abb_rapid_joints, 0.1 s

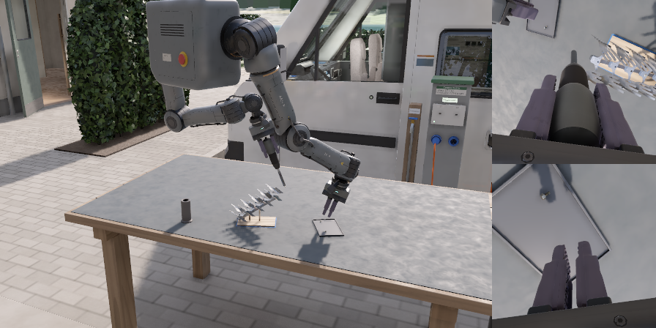R joints 17 6 13 47 -50 -71 5, 428 -249 64, -16 27 -95, -43 85 31, 11. L joints 9 11 -75 116 47 -91 81, 285 -75 307, 26 -24 -94, -74 57 -35, 37. Torso joints 665. Base. Camera -932 -1284 820, 63 71 -31, 74 -67 -1
T_ROB_R: MoveAbsJ [16.9,5.7,13.4,47.0,-49.9,-71.2,5.2], vmax, fine, tool0;
T_ROB_R: g_MoveTo 11.4;
T_ROB_L: MoveAbsJ [9.2,10.9,-74.6,116.4,47.4,-91.1,81.3], vmax, fine, tool0;
T_ROB_L: g_MoveTo 36.9;
Set_torso [665.0];
Set_base [0.0,0.0,0.0];

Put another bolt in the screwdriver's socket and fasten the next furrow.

T_ROB_R: MoveAbsJ [14.6,9.0,6.6,50.6,-54.3,-66.8,-3.8], vmax, fine, tool0;
T_ROB_L: MoveAbsJ [12.4,12.6,-75.3,118.8,45.4,-101.5,80.1], vmax, fine, tool0;
T_ROB_L: g_MoveTo 0.0;
Set_base [0.0,-0.1,0.0];
